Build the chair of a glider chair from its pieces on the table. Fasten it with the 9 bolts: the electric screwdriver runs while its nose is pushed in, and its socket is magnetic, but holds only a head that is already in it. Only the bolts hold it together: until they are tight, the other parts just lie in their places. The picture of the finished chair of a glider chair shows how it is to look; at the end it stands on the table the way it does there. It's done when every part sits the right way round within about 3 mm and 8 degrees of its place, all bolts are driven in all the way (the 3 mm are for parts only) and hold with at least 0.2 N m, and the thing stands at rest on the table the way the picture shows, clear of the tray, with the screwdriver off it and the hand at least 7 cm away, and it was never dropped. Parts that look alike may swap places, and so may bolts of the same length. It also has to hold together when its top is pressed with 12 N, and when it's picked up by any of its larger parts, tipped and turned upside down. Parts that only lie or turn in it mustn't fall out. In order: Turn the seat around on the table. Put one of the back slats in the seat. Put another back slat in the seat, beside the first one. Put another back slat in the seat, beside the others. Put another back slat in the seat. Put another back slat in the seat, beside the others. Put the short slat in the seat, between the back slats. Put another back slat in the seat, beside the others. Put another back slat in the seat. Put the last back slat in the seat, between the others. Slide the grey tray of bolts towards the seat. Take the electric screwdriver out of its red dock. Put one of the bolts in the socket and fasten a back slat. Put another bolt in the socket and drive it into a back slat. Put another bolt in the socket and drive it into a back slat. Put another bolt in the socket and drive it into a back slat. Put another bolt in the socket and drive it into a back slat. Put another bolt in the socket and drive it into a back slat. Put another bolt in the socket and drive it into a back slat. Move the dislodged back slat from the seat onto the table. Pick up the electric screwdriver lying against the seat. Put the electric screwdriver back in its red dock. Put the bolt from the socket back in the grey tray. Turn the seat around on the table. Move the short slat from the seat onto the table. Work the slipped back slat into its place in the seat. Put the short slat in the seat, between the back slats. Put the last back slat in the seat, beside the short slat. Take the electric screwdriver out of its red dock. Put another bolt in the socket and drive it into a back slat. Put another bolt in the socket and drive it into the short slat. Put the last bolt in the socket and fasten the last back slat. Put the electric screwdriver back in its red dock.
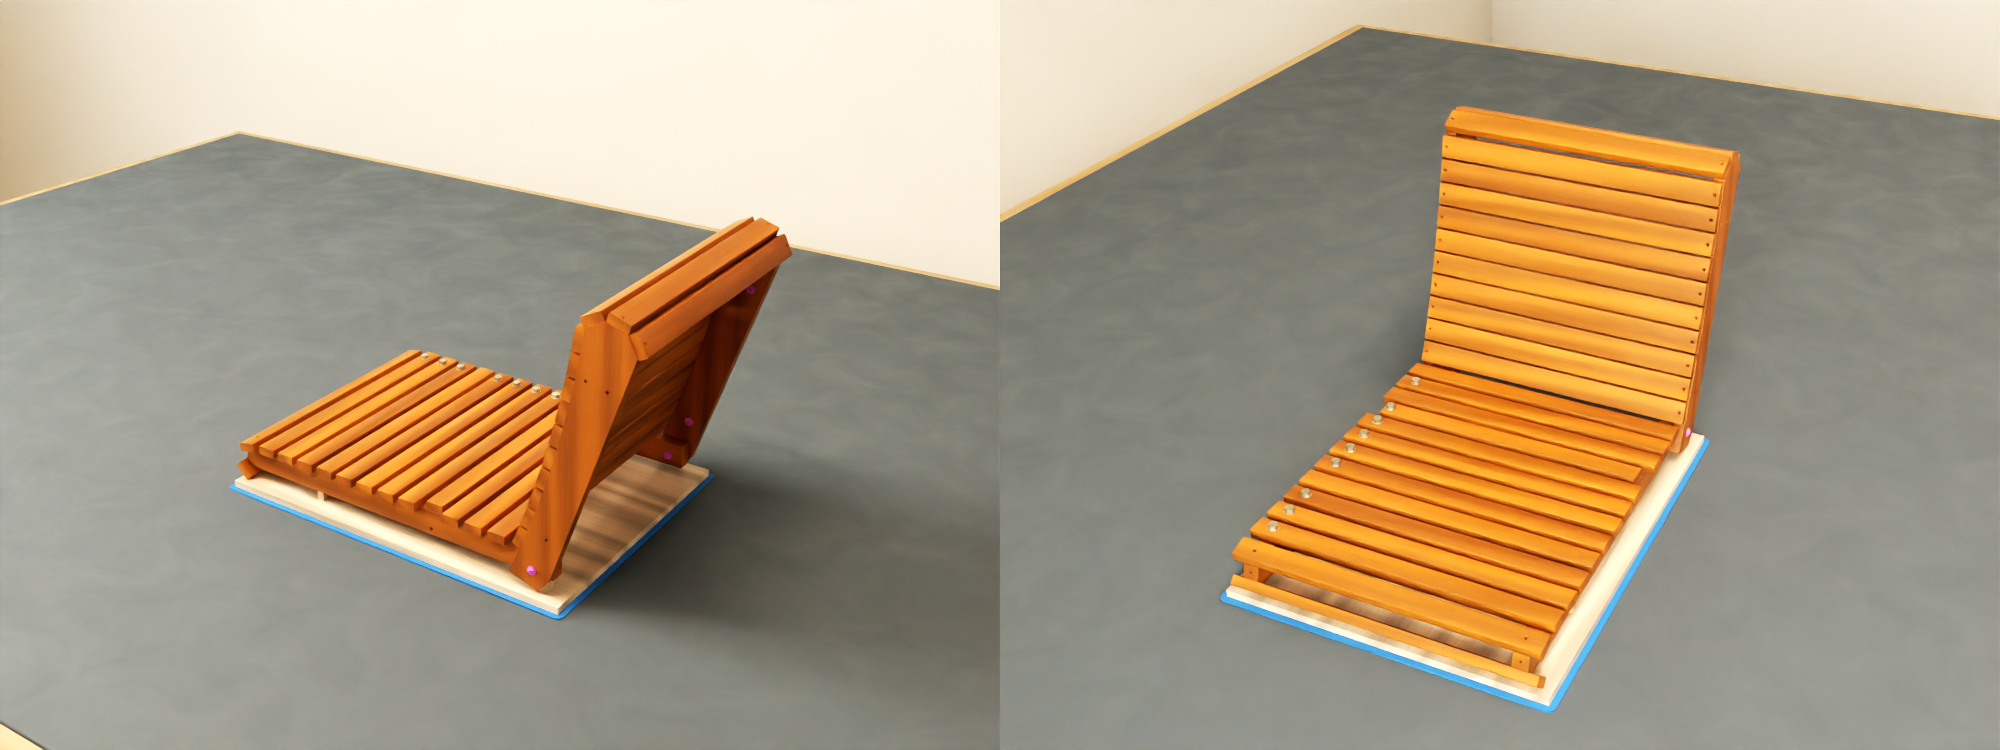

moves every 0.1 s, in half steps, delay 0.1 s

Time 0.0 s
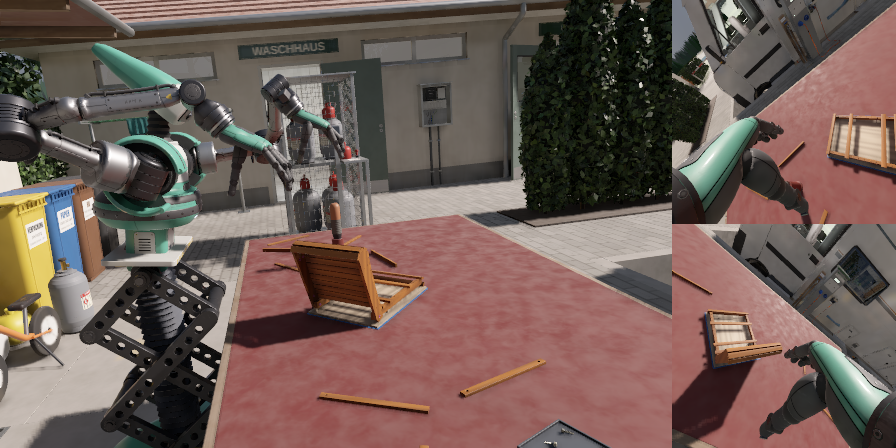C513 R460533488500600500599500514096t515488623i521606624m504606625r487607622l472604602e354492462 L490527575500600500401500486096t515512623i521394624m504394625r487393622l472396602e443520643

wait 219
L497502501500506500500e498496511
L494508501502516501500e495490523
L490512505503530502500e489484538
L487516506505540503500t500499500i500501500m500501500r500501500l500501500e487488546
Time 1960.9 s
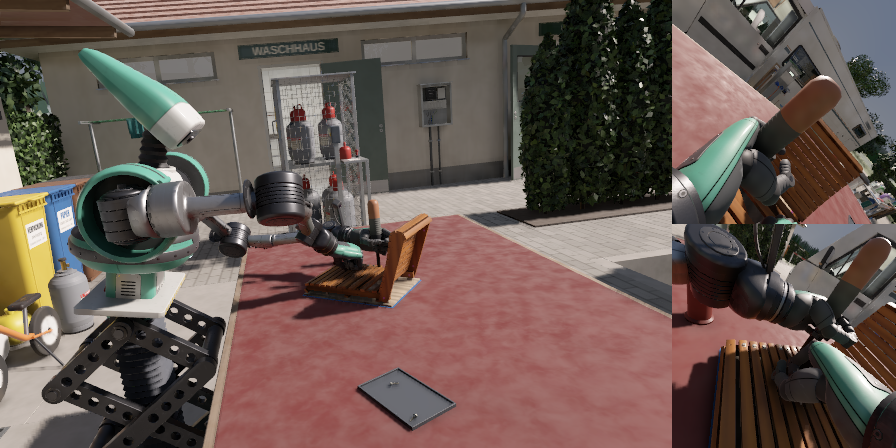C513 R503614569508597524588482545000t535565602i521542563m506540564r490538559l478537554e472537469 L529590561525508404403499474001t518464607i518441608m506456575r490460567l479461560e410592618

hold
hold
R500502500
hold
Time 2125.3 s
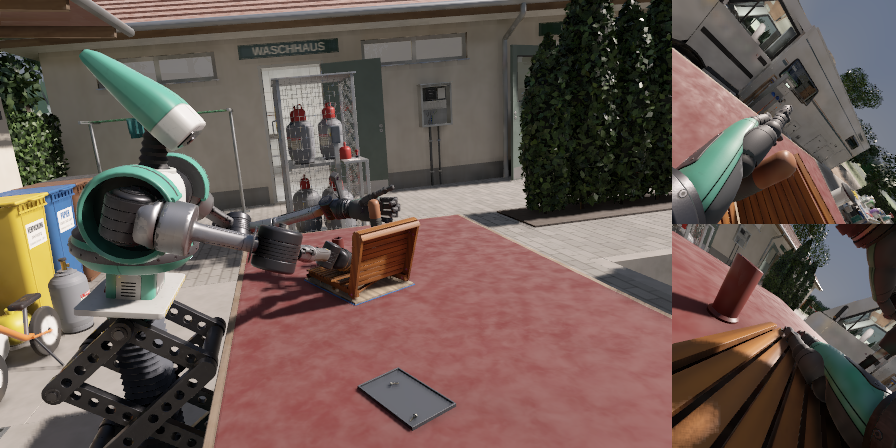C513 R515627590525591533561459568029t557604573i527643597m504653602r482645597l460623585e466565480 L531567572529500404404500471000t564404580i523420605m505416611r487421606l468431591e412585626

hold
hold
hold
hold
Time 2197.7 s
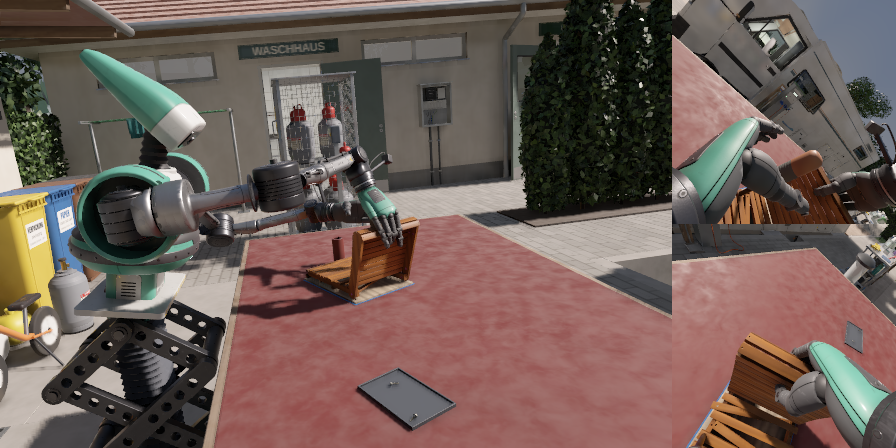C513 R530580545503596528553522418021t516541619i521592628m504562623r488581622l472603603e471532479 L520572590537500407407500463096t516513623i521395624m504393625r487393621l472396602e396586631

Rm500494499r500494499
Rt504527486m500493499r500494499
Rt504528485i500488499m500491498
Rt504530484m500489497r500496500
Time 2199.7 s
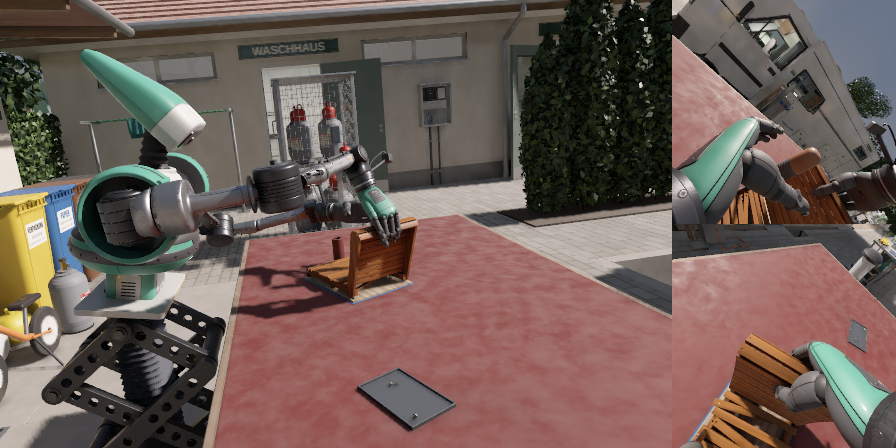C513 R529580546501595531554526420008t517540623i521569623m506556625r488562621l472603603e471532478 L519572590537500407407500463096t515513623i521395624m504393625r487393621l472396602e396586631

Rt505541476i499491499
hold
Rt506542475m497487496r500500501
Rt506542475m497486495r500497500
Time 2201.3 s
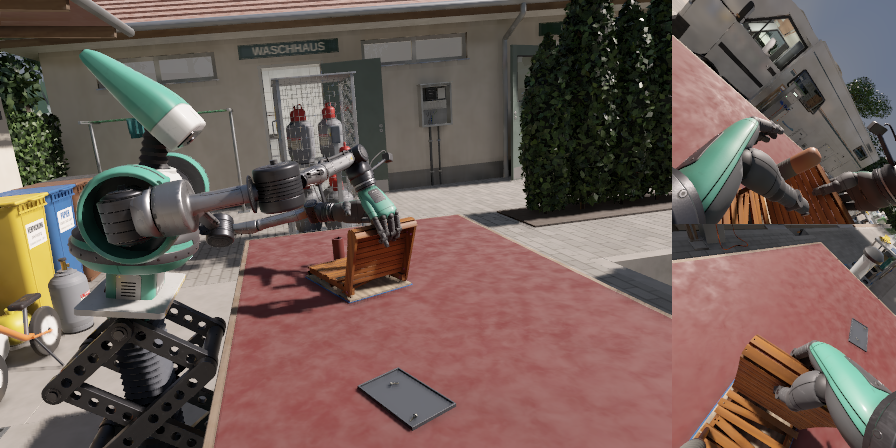C513 R529580546502594533554527420008t516539624i520569623m505554625r487559620l472603603e471532477 L519572590537500407407500463096t515513623i521395624m504393625r487393621l472396602e396586631

Rt505543474r500500501
Rr500501501
hold
Rm500483493r500500499
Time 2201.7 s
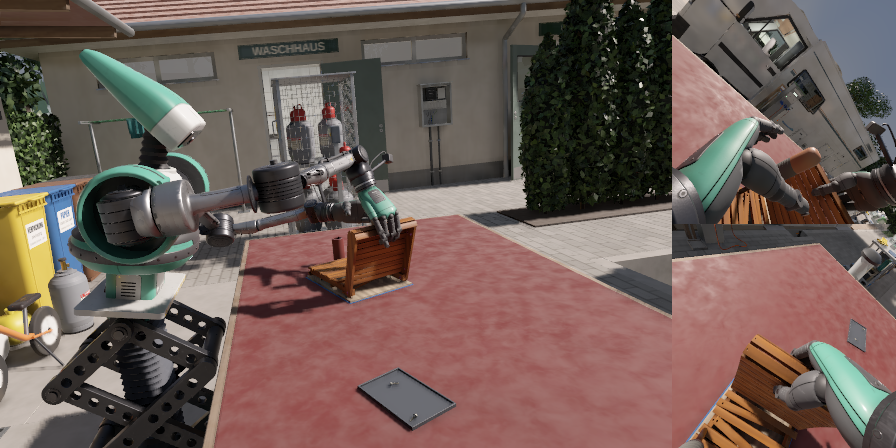C513 R529580546502595531553526419008t517539624i520569623m505555625r487560621l472603603e471532478 L519572590537500407407500463096t515513623i521395624m504393625r487393621l472396602e396586631

hold
Rr501498499
Rr501495499
Rt505544473
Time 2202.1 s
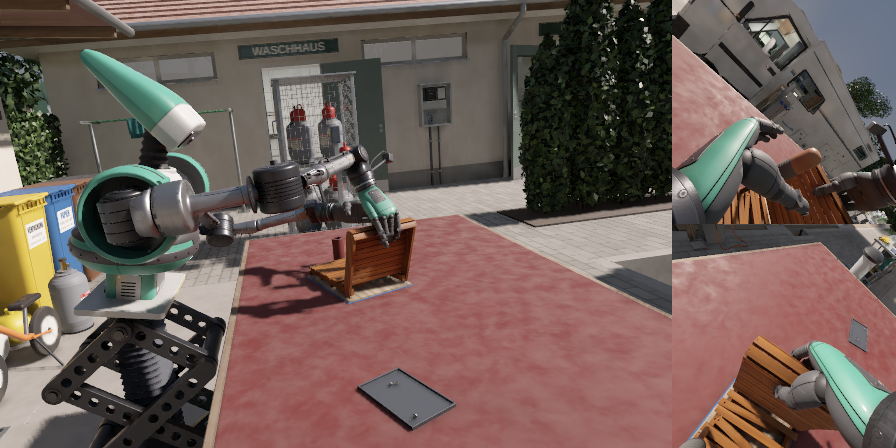C513 R529580545501595532554526420006t517539624i520568623m501552624r486562621l470603603e471532477 L519572590537500407407500463096t515513623i521395624m504393625r487393621l472396602e396586631

hold
hold
Ri500491498
Rm504485494r501495498
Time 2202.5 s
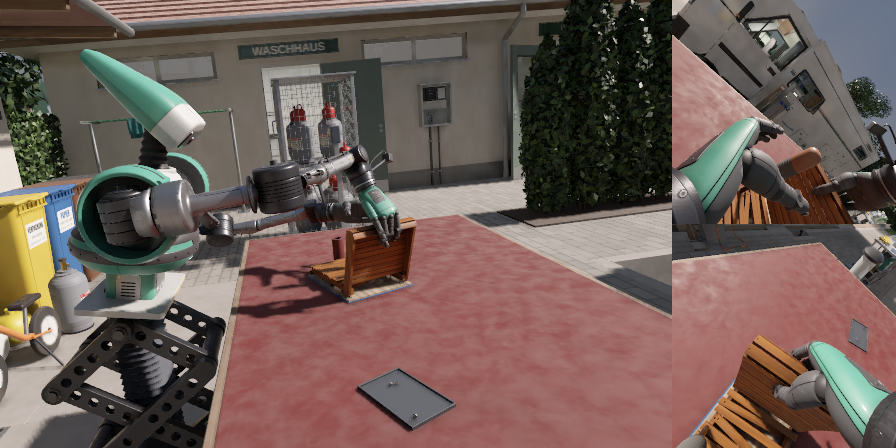C513 R529580546502595532554526420007t518539624i520569623m501552625r487560621l471603603e471532477 L519572590537500407407500463096t515513623i521395624m504393625r487393621l472396602e396586631

R500496500r501497499
Rm503486493r502495499
Rm503486493r501497499
Rm502484493
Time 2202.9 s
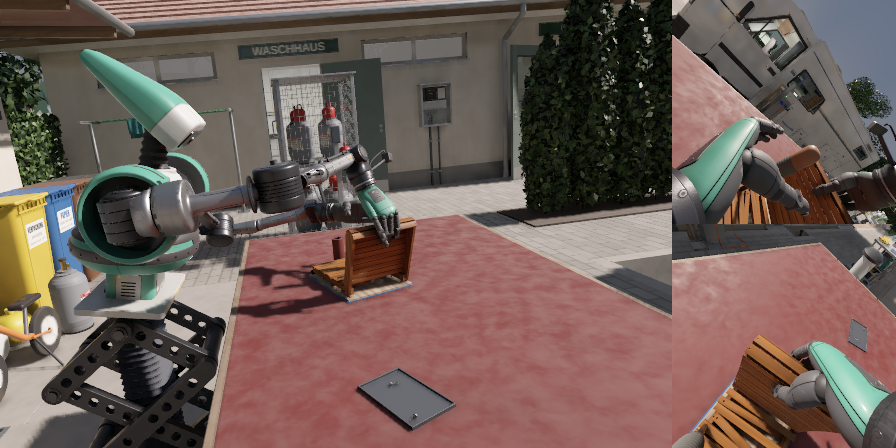C513 R529580545502595532554526420006t519539624i520568623m503553625r487558621l472603603e471532477 L519572590537500407407500463096t515513623i521395624m504393625r487393621l472396602e396586631

Rr500501500
Rr500499500
hold
Rr501496499
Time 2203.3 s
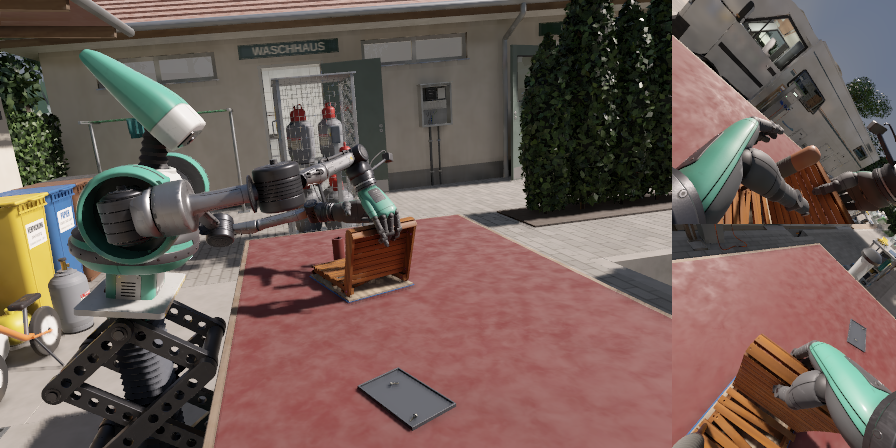C513 R529580545502595532554526420007t518539624i520568623m502553625r487559621l472603603e471532478 L519572590537500407407500463096t515513623i521395624m504393625r487393621l472396602e396586631

Rm503485493r501497499
hold
hold
Ri500492499r500499500
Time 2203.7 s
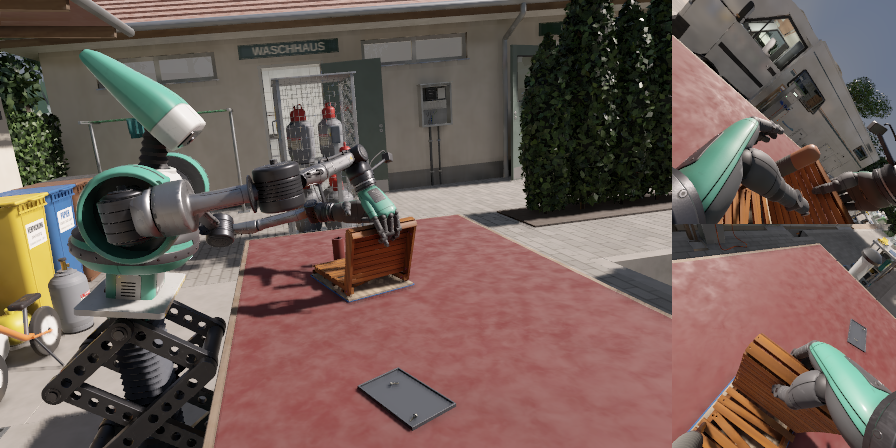C513 R529580545502595531554526420005t519539624i520567623m504552625r488557620l472603603e471532478 L519572590537500407407500463096t515513623i521395624m504393625r487393621l472396602e396586631

hold
Ri500490498
Rr500501500
hold
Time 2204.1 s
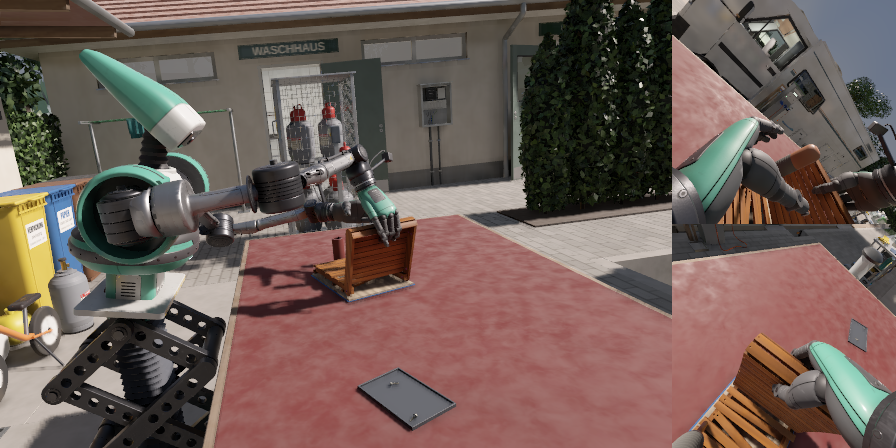C513 R529580545502595532553526420006t519540624i520568623m504553625r488557621l472603603e471532477 L519572590537500407407500463096t515513623i521395624m504393625r487393621l472396602e396586631

hold
Rr500498499 L501500498t500497501i500507501m500504500r500504500l500502501
Rr500497499 L504500491t500491501i500513501m500510500r500509500l500506503
L510498478t500489501i500513500m500513500r500512500l500508504
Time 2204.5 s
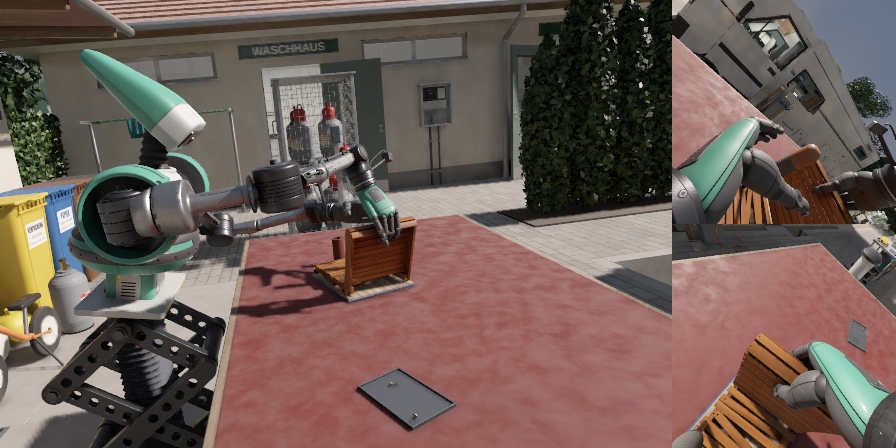C513 R529580545502595532553526420006t519540624i520568623m504553625r488558620l472603603e471532477 L520572590537500407407500463096t515512623i521396625m504394625r487394621l472396603e396586631

Rm501483492 L517498463t499489500i500505500m500512500r500512500
Rm501484493r500501501 L523498450t499495500i500503500m500506500r500505500l500505502
L526500443m500501500r500504500l500504502
Rr500502501 L526500443t500492501i500506500m500502500
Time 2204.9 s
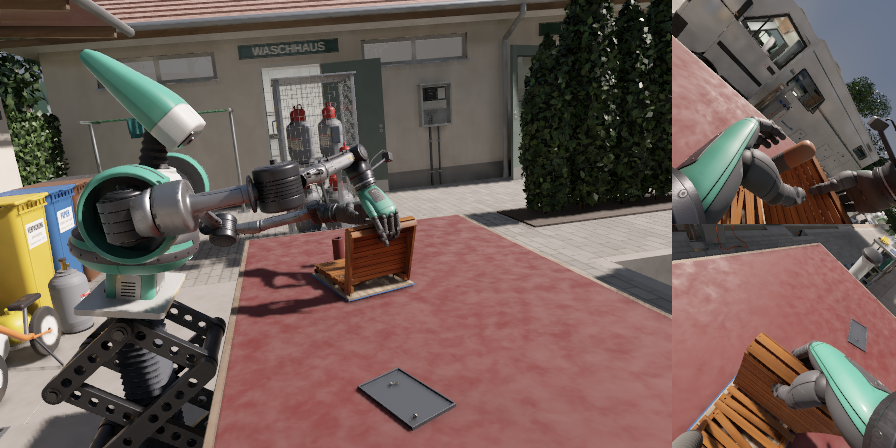C513 R529580545502595532553526420006t520539624i520568623m505553625r488556620l472603603e471532477 L523572583537500407407500463077t515500624i521408625m504408625r488408621l472405607e399586630

Rt502543474r500501500 L524500449t501486500i500508500m500503500
L521500457t501483500i500508500m500505500
L515500467t500504499i500496500m500500501
Rr500498499 L510500478m500499500
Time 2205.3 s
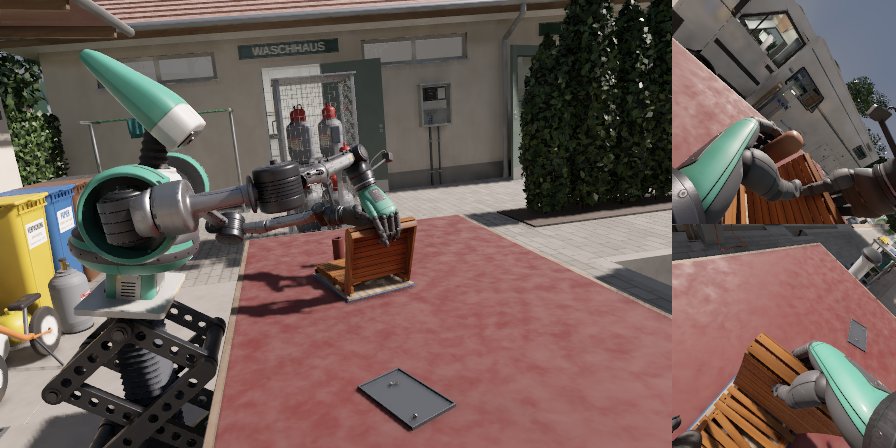C513 R529580545502595532553526419006t520540624i520568623m505553626r488559621l472603603e471532477 L527571573536500407407500464059t515487625i521416625m504411625r488409621l472407608e406585629

Rm500485492r500496499 L505500489
Rm500484492 L502500494t500504500i500498500
Rt502543473m500485493r500499500
Rr500503501 Lt500494500i500504500m500503500r500504500l500503501
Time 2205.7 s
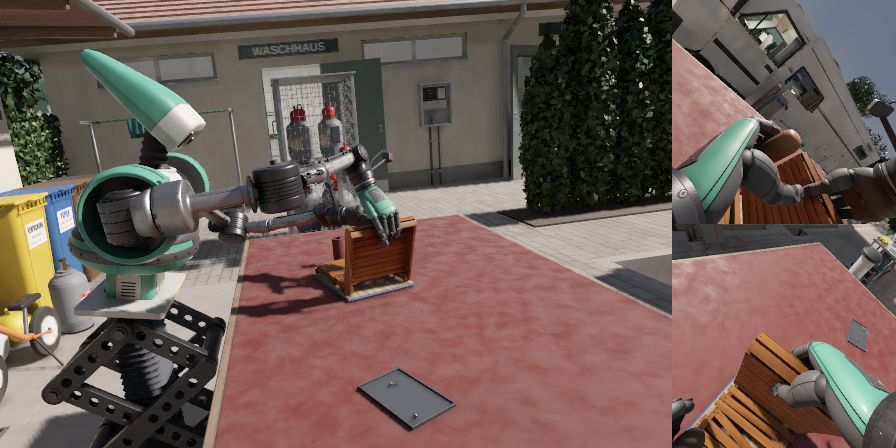C513 R529580545502595532553526419004t520540624i521567623m506552624r488556620l472603603e471532477 L529571570537500407407500463072t515496624i521410625m504410625r488409621l473406608e408584628

Rr500504501 Lt500489500i500510500m500509500r500509500l500502501
Rr501502501 Lt500487500i500512500m500512500r500512500l499500500
Rr502498499 Lt500488500i500512500m500512500r500512500
Rm504486494r502493498 Lt500490500i500512500m500512500r500512500l500499500
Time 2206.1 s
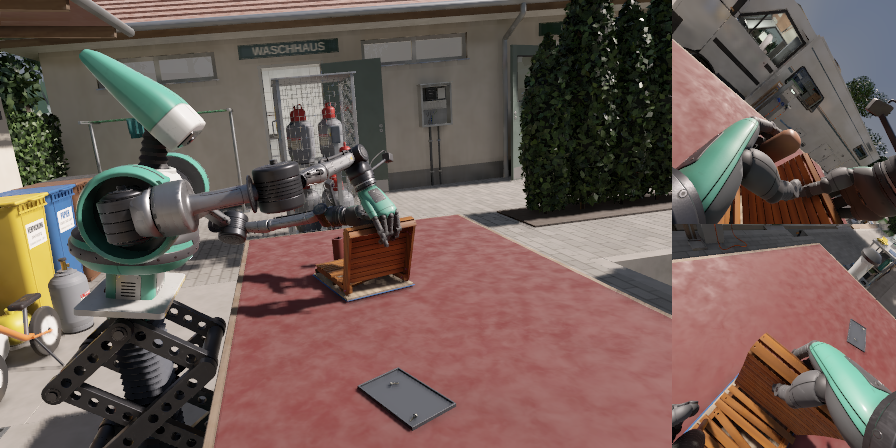C513 R529580545501595532553526420003t520540624i520566623m502550624r486561622l470603603e471532477 L529571570537500407407500463051t515486624i521420625m504420625r488419621l472407608e408584628

Rt502544473 Lt500491500i500512500m500512500r500512500
Rt502544473m503489495 Lt500491500i500512500m500512500r500512500
Ri500491498m503487494 Lt500491500i500505500m500505500r500507500l500499500
Rm503487494r501499500 Lt500493500i500505500m500505500r500505500
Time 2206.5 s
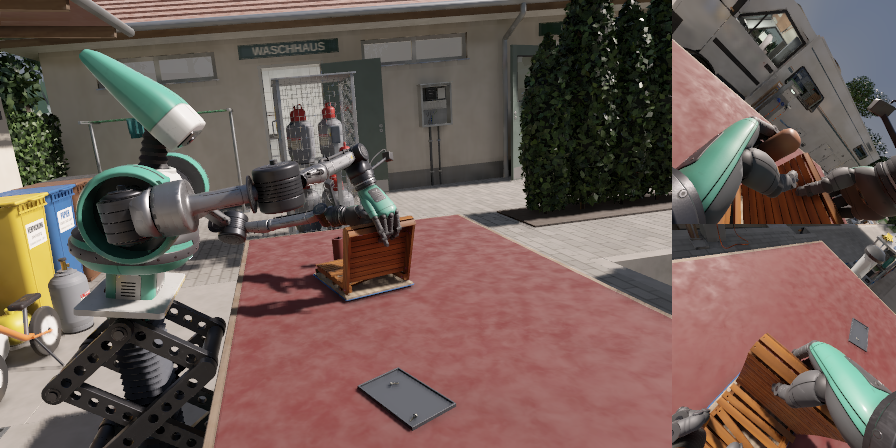C513 R529580545501594533554527420001t520541624i520565622m502549624r487557621l471603603e471532477 L529571569537500407407500463028t515476624i521433625m504433625r488431622l472407608e408584628

Rt502545472r501498499 Lt500496499i500504499r500503500
Rm502487493 Lt502483494i499513496m500507498l500502501
Rm502484492 Lt503471487i499518493m500510496l500502501
Rt501543473m502484493r500497499 Ll501502501
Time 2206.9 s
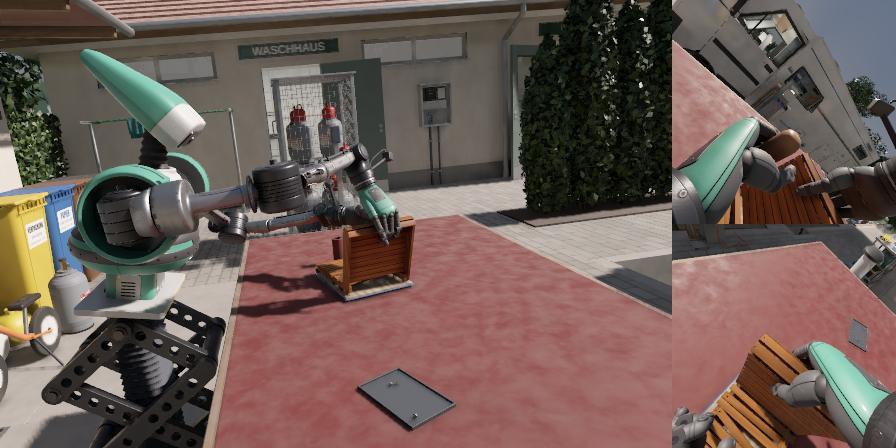C513 R529579545501594533554527420002t521542624i520566623m503551625r488556620l472603603e471532477 L529571570537500407407501463012t516466623i521440624m504438625r488436622l472407608e408584628

Rr500498500 Lt501487494i500510496r500506500
Rt501544472m501486493r500499500 Lt502499501i499509497m500499501r500501500l501501500
Rm501484492r500501501 Lt500508506i499504499m500495502r499503500l500503501
Rm502485493r500502501 Lr499499499l500503501
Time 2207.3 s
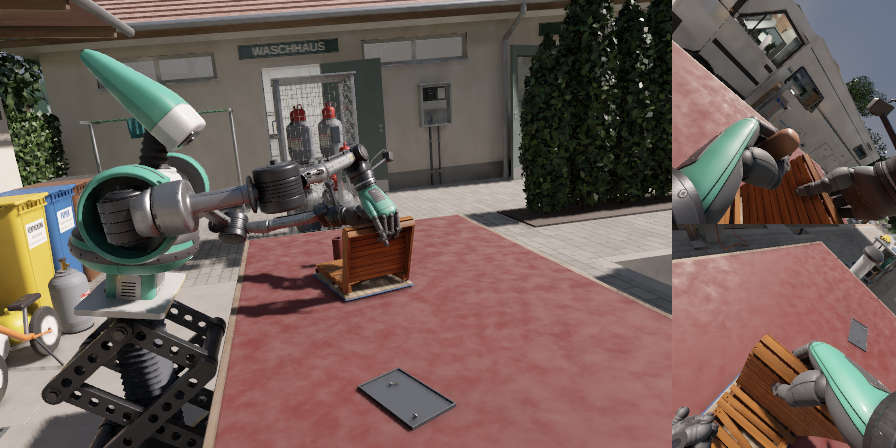C513 R529579545501594533554527420002t521541625i520565622m504551625r488554620l472603603e471532477 L529571569536500407407501464000t517450615i522440624m504448621r488438622l472408608e408584628

Lt499508505i499505499m500495502l501503501
Lt499514505i500495501m500494502l501517502
Rm503484493 Lt499512504l501522501
R500494500500500500500 L500500500500500500500
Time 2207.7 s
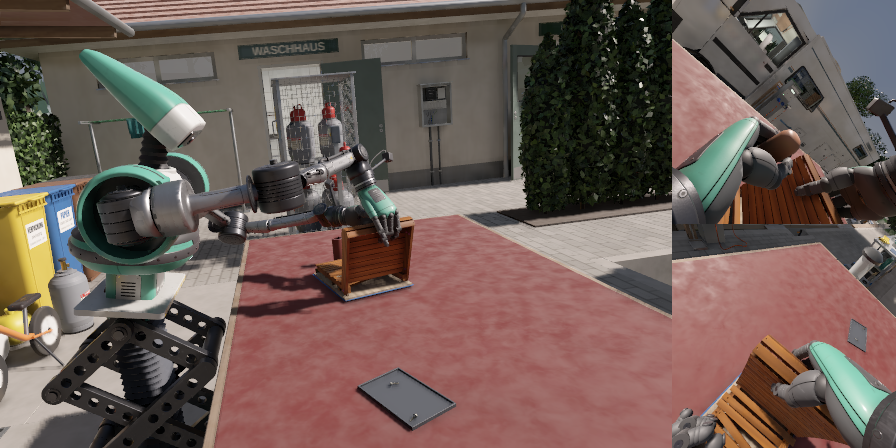C513 R529579545501595532553527420004t521540625i520566622m502551625r487558621l472603603e471532477 L529572569536500407407500464003t516460622i521443624m504441624r487437621l472414610e408584628

R500496500r501496498 Li500498501l500510499
Rm502484492 Ll500508499
Rt502545472i500492498r500497499
hold
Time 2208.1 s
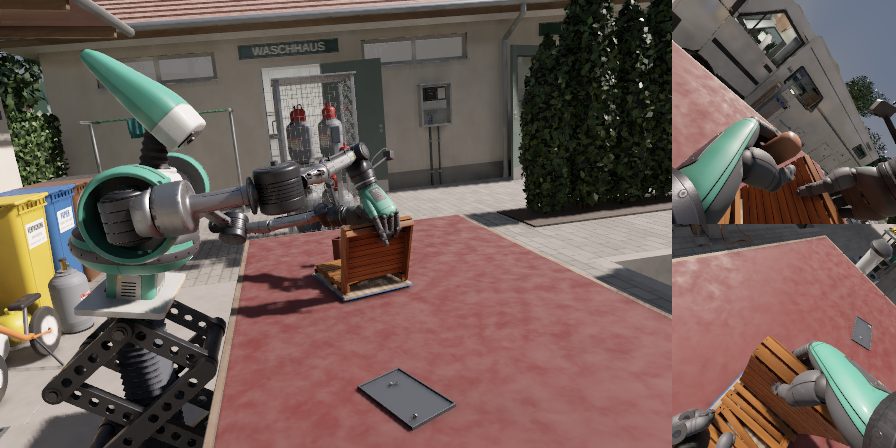C513 R529579546499593537554532422001t521542624i520564622m504550625r488555620l472603603e471532475 L529571570536500407407501464016t515468624i521437626m504437625r487437621l473430610e408584628

hold
Ri501493499r500501501
Rr500502501
hold
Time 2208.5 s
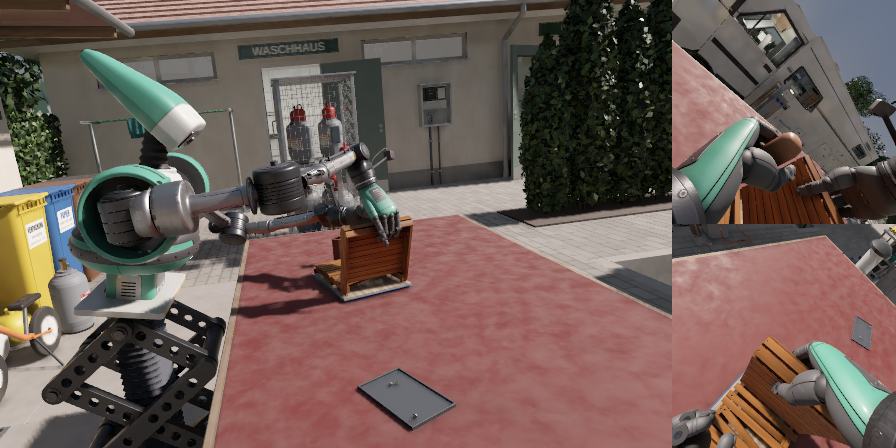C513 R529578545499593537554532422001t521542625i520565622m505551625r488554620l472603603e471532475 L529571569536500407407501464016t515468624i521437626m504437625r487437621l473433609e408585628

Rr500502500
Rr500501500
Rr500499499
Rr500496499
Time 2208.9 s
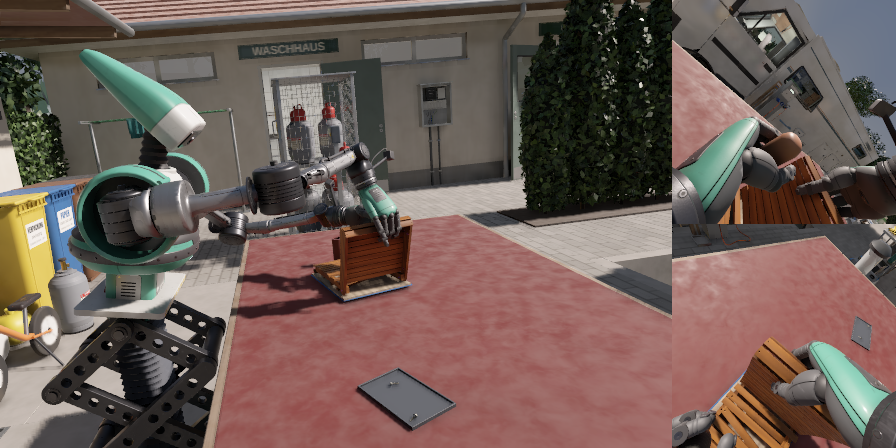C513 R529579545500593536554531421001t521542625i521565622m505550625r488556621l472603603e471532475 L529571569536500407407501464016t515468624i521437626m504437625r487437621l473433609e408584628

Rt501544472
hold
Rr500503501
Ri500491498
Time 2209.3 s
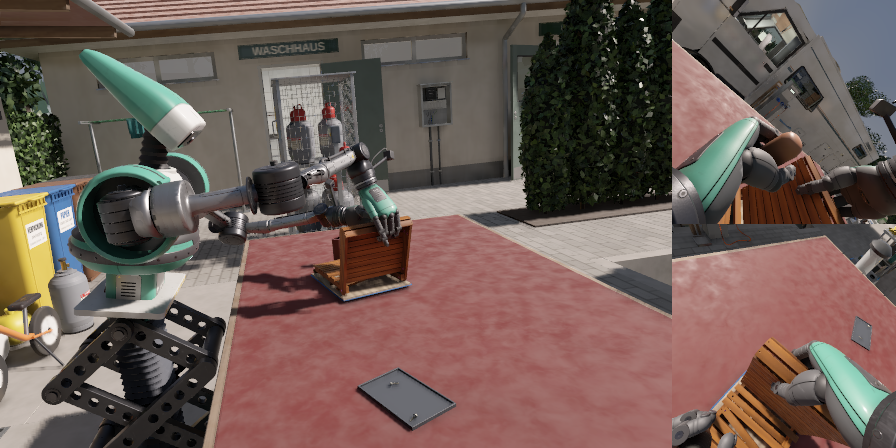C513 R529578545499593537554531422001t521542625i521566623m505551625r488553620l472603603e471532475 L529571569536500407407501464016t515468624i521437626m504437625r487437621l473434609e408584628

Rm501486493
Rm501484492r500499500
Rr500497499
Rm503486493
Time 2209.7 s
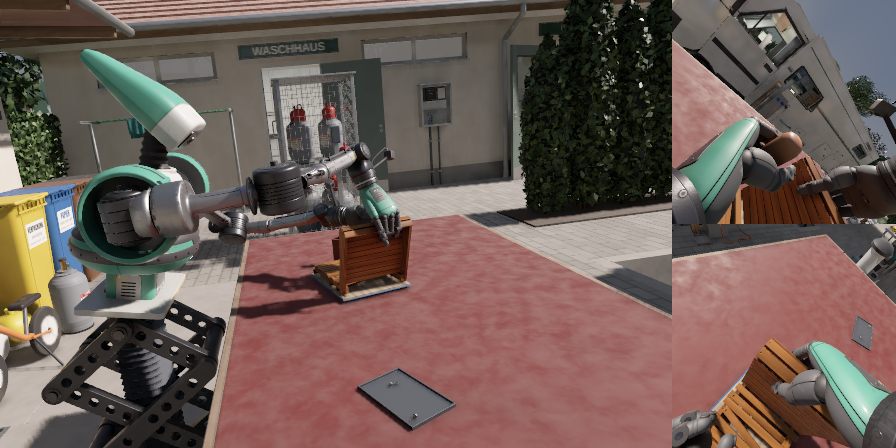C513 R529579545499593537554532422002t521541625i520566623m503550625r487557621l472603603e471532475 L529572569536500407407500464016t515468624i521437626m504437625r487437621l472434609e408584628

Rm503485493r501499499
hold
Rr501498500
Rr501496499
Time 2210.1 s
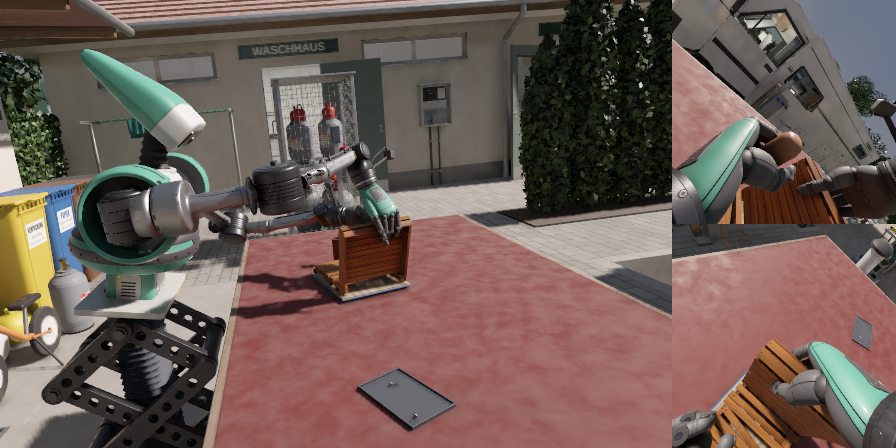C513 R529579545499593537554531422001t522541625i520566623m502549625r487557621l472603603e471532475 L529572569536500407407500464016t515468624i521437626m504437625r487437621l472434609e408584628

Rt501545472 L499500502
Ri500491498m503486493
hold
Rm503487493
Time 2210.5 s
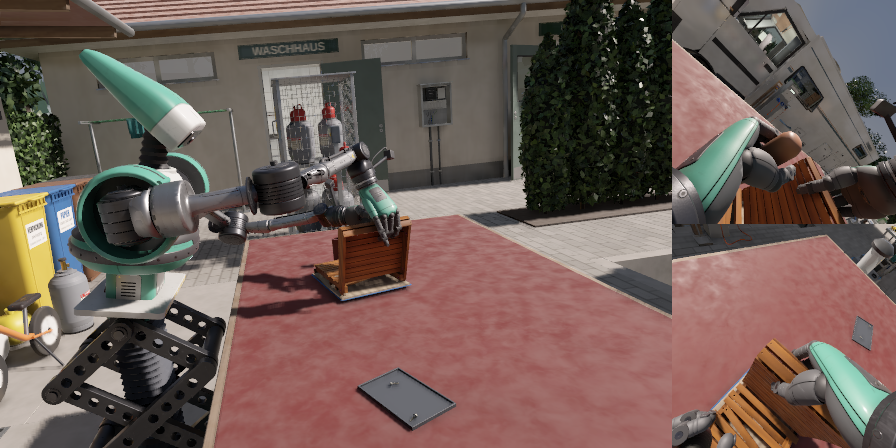C513 R529579545499593537554532422000t522542625i520564622m503549625r487555620l472603603e471532475 L529572569536500407407500464016t515468624i521437626m504437625r487437621l472434609e408584628

Rt500546472m503484493r501496499
hold
Rm503487494r501498499
Rt500546471i500492498m503485492r500501500
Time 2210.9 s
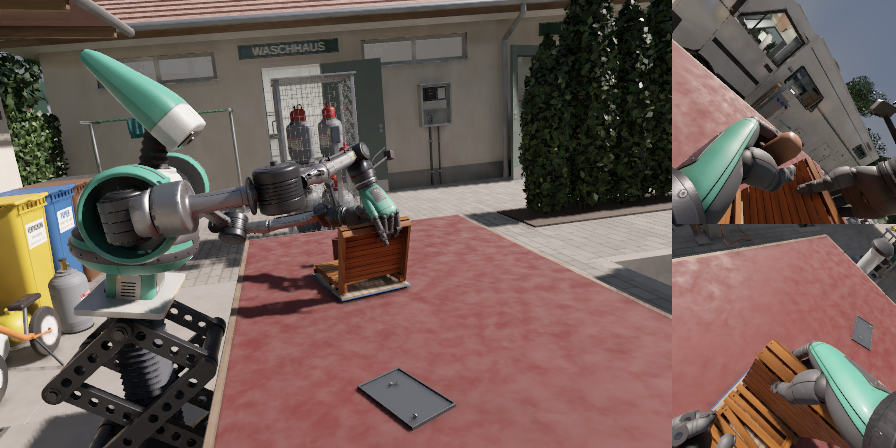C513 R529579545499593537554531422000t522541625i520564622m503549625r487554621l472603603e471532475 L529572569536500407407501464016t515468624i521437626m504437625r487437621l472434609e408584628

Rt500546472i500490498r501497499
hold
hold
Rt500546471i500491498
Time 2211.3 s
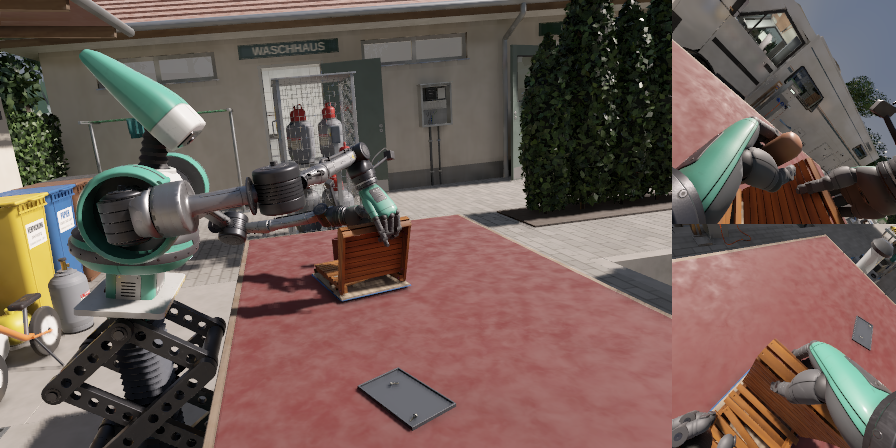C513 R529579545499593537554532422000t522542625i520564622m503549625r488555621l472603603e471533475 L529572569536500407407500464016t515468624i521437626m504437625r487437621l472434609e408584628

hold
Rr500499500
Rr500498499
hold
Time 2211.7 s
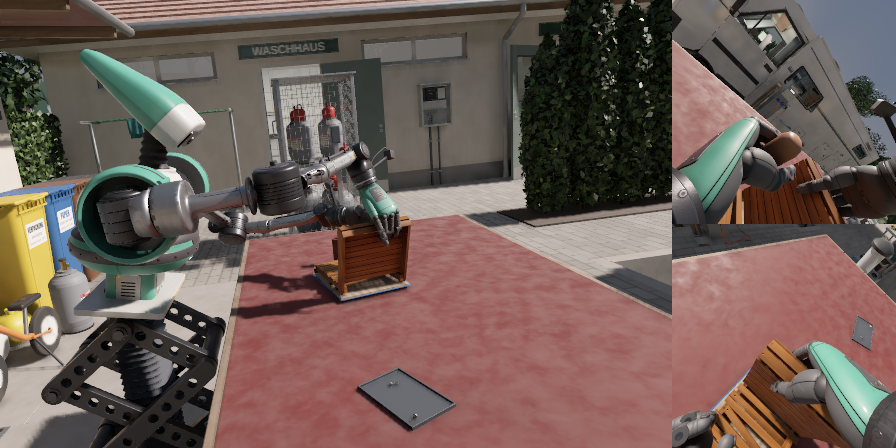C513 R529579545499593537554532422001t523542625i520566623m503550625r488555621l472603603e471532475 L529571569536500407407501464016t515468624i521437626m504437625r487437621l472434609e408584628

hold
Rr501498499
hold
Rr501498500
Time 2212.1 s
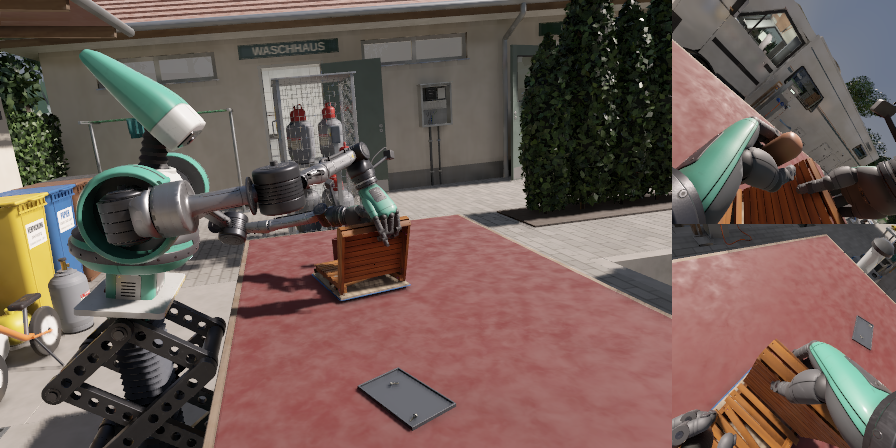C513 R529579545499593538554532422000t522543625i520564622m503550625r488554620l472603603e472533474 L529572569536500407407501464016t515468624i521437626m504437625r487437621l472434609e408584628

Rm502485493
Rr500497499
Rr500498499
Rm501486492r500501500
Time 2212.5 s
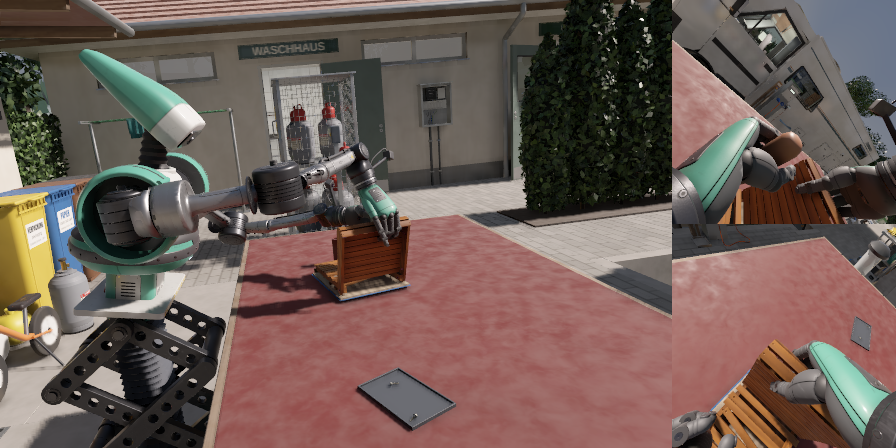C513 R529579545500593536554531421002t523542625i520566623m504551626r488553620l472603603e471532475 L529571569536500407407501464016t515468624i521437626m504437625r487437621l472434609e408584628

Rm501483492
Rr500499500
hold
Rm502484492
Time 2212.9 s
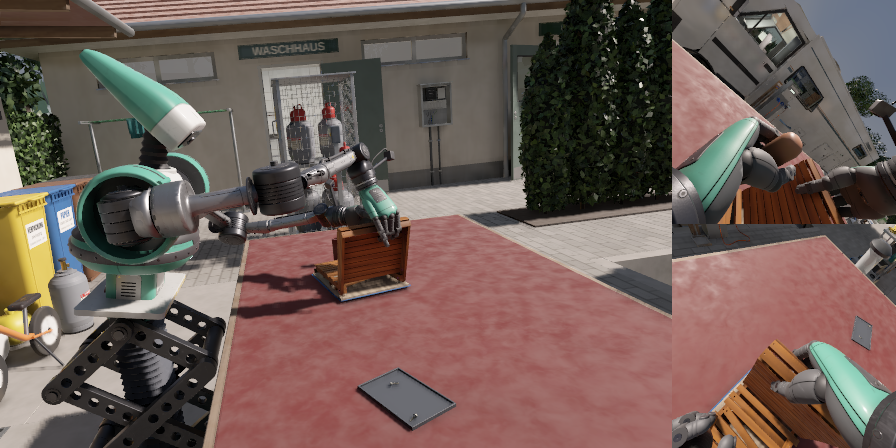C513 R529579545500593537554531421001t523542625i520566623m503550626r488553620l472603603e471532475 L529571569536500407407501464016t515468624i521437626m504437625r487437621l473434609e408584628

Rr500501500
Rr500502501
hold
Rr500498499
